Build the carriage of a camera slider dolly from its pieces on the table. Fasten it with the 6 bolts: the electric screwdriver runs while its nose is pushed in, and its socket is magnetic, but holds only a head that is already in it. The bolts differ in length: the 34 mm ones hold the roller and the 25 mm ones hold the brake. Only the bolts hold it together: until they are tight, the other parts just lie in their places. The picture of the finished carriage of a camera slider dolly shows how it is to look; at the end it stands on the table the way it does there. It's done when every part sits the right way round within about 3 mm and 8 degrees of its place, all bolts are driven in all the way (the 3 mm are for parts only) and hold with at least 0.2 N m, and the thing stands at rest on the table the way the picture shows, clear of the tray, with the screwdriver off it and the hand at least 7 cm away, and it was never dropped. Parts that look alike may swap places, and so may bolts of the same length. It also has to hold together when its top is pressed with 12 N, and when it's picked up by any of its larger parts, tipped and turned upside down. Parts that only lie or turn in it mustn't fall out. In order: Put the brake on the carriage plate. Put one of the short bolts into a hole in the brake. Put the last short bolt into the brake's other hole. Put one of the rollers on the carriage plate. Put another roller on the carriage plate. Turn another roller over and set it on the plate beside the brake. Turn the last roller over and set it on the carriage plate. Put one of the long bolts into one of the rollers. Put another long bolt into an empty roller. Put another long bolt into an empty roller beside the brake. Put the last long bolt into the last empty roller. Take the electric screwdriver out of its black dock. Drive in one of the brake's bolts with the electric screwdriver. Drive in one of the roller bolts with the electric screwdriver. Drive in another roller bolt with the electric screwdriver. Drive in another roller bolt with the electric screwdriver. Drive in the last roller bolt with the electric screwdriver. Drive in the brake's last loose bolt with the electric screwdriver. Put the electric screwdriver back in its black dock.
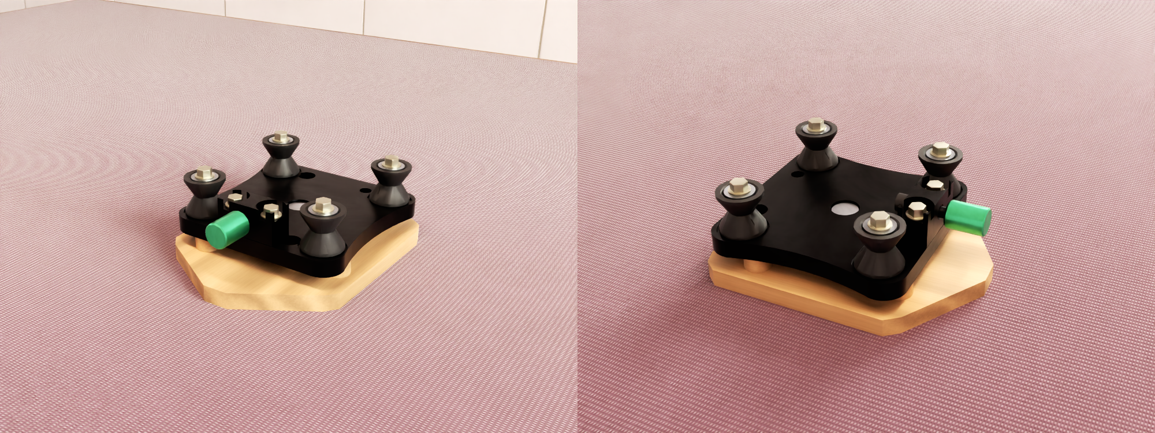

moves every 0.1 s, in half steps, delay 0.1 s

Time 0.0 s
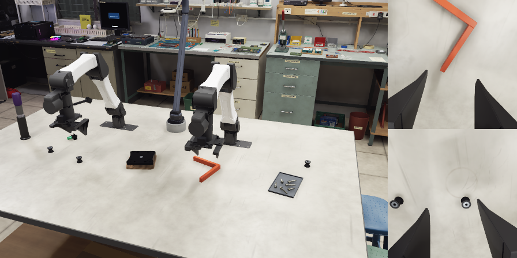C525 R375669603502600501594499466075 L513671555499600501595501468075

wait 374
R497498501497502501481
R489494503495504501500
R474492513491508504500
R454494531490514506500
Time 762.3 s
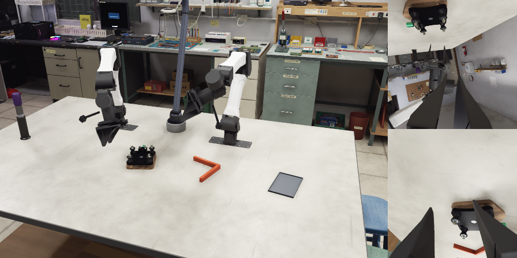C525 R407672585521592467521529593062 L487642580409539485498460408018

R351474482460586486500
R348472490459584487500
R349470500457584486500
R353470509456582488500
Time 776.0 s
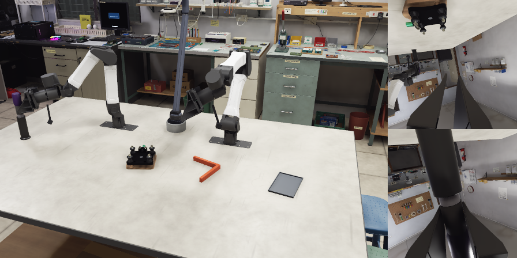C525 R290656648405512470530499405031 L487641580409539485498460409018

R491422495494500518500 L497498489520484502500
R493406496 L491504488537474501496
R493394496 L482512483549464499500
R494372499 L470516480559460498497
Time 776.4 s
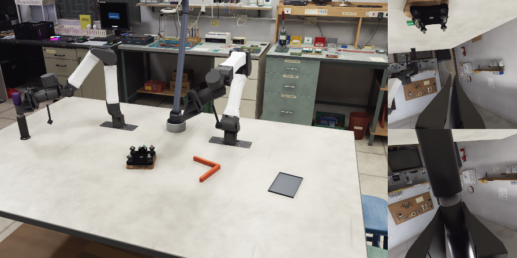C525 R290656648405512470530499405031 L487642580410540484501465406006

R496350500 L459516483566456499500
R497332498 L449518484570452499500
R500322496 L441520486573450499500
R500320496 L434522486573448499500
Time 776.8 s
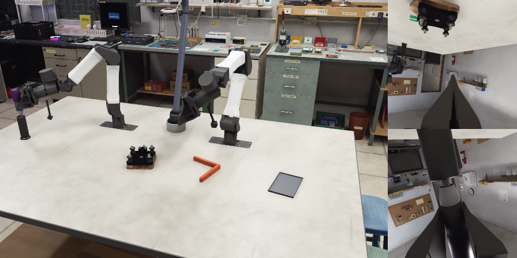C525 R290649648405514471530499404031 L483647579413547484514493401000

R502322497 L429522486573444499500
R503324499494498522500 L426522487573442499500
R504324498494498522500 L422522491571438498500
R511324486493492524500 L416520492571436498500
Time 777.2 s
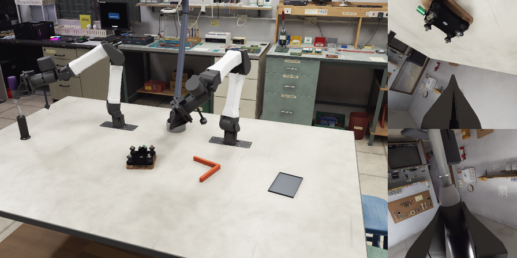C525 R290634648405512470530499405031 L474652580418555485533524409000

R520326470491484527500 L410520496568434498500
R531338447493476528500 L405522495567432497500
R545356424494466529500 L403526496564430498500
R560386398494458529500 L398530496558432500500
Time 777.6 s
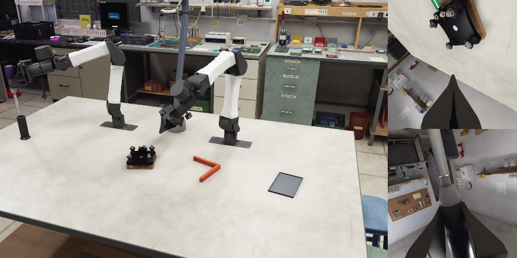C525 R290622646406511468532499405031 L463657581424563485554549431000

R573414383494450529500 L397534497553436501500
R587428375494446526500 L399536498543446502500
R600434373494444526500 L404540497534458501500
R609440374492444525500 L422552498525468501500
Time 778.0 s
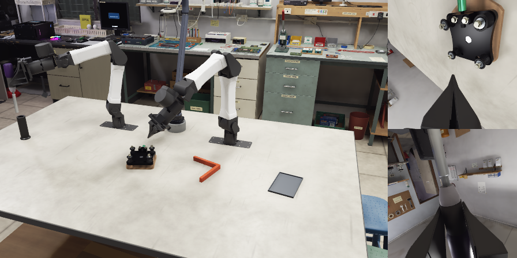C525 R297618632413509451549499413031 L450664583430570484569561461000

R615442375492444525500 L442568500518478497500
R620438383489444526500 L460572502512484495500
R622436391488444525500 L474570501508490495500
R623432401486444527500 L485560503
